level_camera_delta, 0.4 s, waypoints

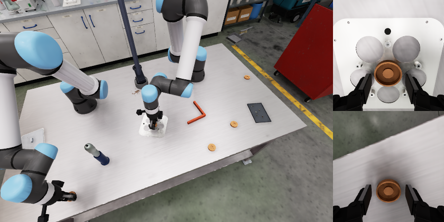R -495 793 78, 0 100 0, -100 0 4, 55. L -102 802 480, -1 100 0, 18 0 98, 55. Camera 829, -3 81 58, 100 4 0

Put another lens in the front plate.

R500509500500500500475
